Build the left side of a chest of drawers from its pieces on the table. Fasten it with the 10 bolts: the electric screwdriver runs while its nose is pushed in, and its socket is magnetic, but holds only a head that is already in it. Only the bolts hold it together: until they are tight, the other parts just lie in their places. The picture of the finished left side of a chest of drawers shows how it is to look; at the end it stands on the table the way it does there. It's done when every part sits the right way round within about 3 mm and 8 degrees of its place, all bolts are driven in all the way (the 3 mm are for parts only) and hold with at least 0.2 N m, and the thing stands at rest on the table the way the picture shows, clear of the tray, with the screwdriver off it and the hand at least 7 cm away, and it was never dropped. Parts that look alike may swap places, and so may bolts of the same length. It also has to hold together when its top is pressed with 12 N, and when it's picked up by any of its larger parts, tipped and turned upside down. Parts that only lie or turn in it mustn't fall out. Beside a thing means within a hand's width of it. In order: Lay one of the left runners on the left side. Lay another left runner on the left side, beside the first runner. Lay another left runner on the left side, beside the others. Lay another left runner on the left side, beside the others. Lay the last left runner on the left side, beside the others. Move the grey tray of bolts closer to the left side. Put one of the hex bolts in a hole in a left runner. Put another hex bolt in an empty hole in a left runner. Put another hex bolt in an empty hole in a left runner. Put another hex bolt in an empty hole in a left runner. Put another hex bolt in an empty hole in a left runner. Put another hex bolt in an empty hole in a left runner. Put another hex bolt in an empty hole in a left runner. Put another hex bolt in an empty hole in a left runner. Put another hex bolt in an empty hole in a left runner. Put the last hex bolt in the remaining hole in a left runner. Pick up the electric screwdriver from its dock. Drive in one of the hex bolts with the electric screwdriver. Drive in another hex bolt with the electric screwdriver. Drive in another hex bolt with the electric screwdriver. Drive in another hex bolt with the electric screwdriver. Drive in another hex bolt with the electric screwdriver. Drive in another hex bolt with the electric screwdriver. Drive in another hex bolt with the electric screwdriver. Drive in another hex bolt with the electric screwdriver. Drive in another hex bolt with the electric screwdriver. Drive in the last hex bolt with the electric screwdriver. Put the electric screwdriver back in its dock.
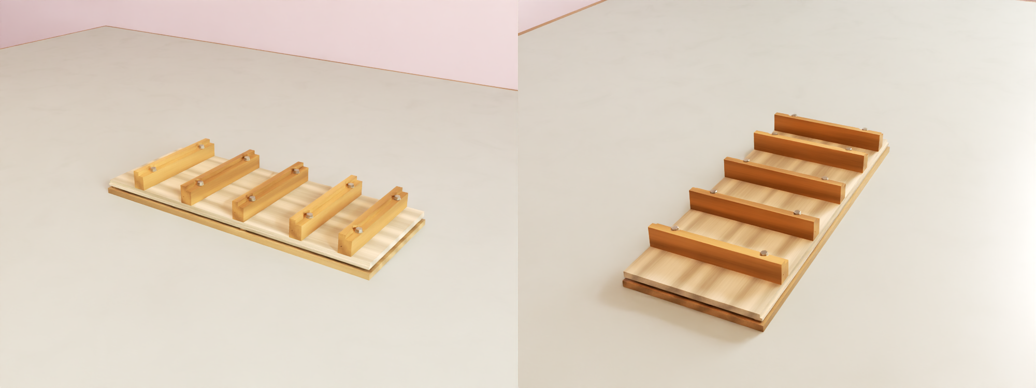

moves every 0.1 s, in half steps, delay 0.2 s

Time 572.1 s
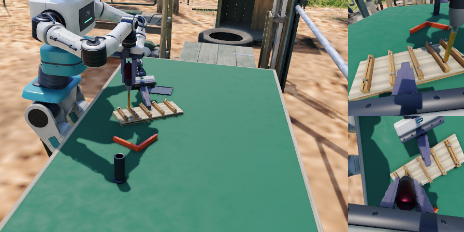C527 R459661646500600500597500477033e437604575 L483693652532546417406501465000e456628774

hold
hold
hold
hold
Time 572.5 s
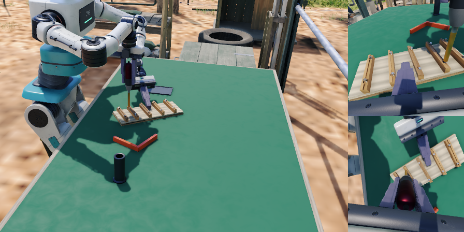C527 R459661646500600500597500477033e437604575 L483693652532546417406501465000e456628774

hold
R501506498
hold
hold
hold
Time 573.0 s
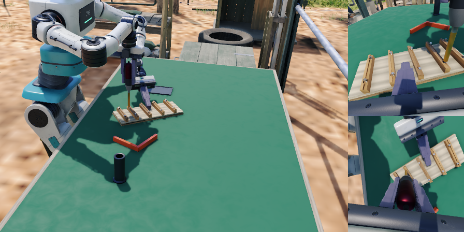C527 R459661646500600500597500477033e437604575 L483693652532546417406501465000e456628774

Re499550509
hold
hold
R500506500
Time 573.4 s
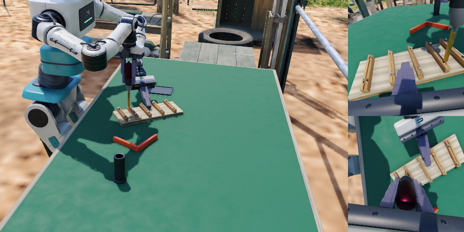C527 R459661646500600501597500476033e437608575 L483693652532546417406501465000e456628774

hold
hold
hold
hold
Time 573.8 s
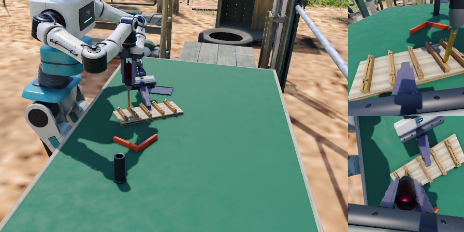C527 R459661646501600500597499476033e437610576 L483693652532546417406501465000e456628774

R499506497
hold
hold
R501506498
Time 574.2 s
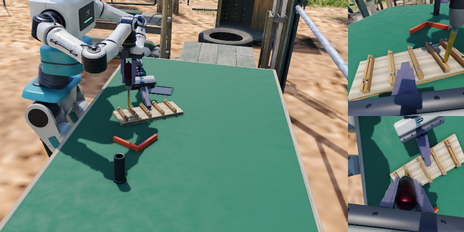C527 R459661646501600501597499477033e437610576 L483693652532546417406501465000e456628774

hold
R504506498
hold
R503506499
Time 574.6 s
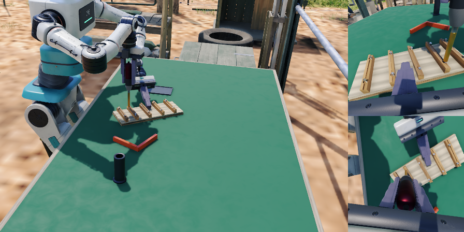C527 R459661646501600501597500476033e437610575 L483693652532546417406501465000e456628774

hold
hold
R503506499
R502506501
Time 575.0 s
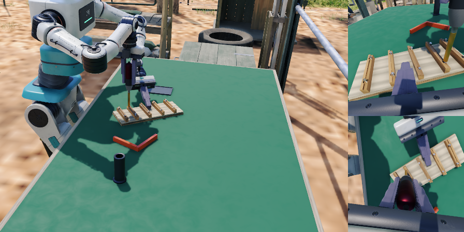C527 R460661646500600500597500477033e437610576 L483693652532546417406501465000e456628774

hold
R500506500
hold
hold
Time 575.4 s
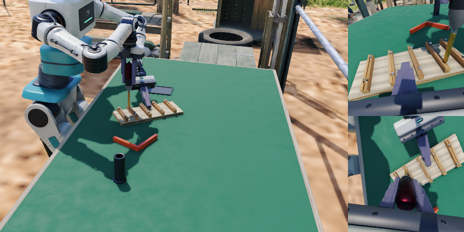C527 R460662646500600500597500477033e437610576 L483693652532546417406501465000e456628774

R500506500
hold
R501508498
hold
R501506498
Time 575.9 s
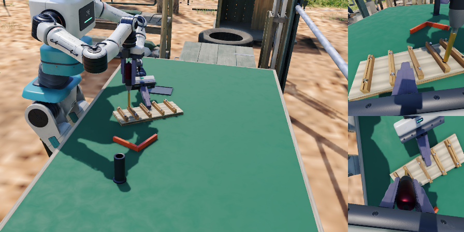C527 R459662646501600500597499476033e437610576 L483693652532546417406501465000e456628774

hold
R501506498
hold
hold
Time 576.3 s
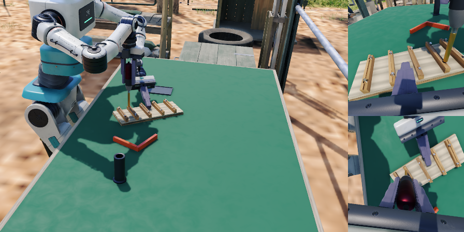C527 R459662646501600500597500477033e437610576 L483693652532546417406501465000e456628774

hold
hold
hold
hold
